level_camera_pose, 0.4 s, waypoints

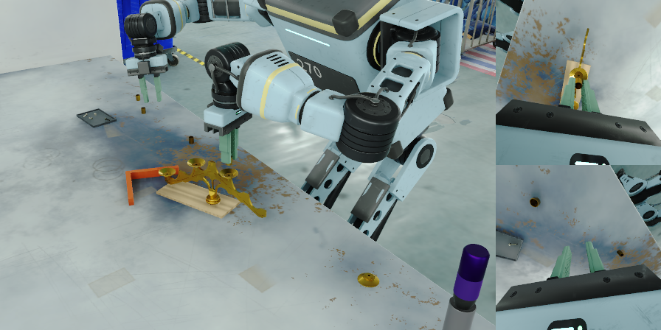R -279 597 1497, 11 98 -17, 99 -12 -5, 29. L -37 541 1028, 0 100 1, -54 0 -84, 13. Base. Camera 1442, 0 48 88, 100 -1 0
R430649624511598483599488495029 L491635507500600501446500416013 B500500500

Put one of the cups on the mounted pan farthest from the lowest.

R417657646500600500596500471029 L491635507500600501446501416008
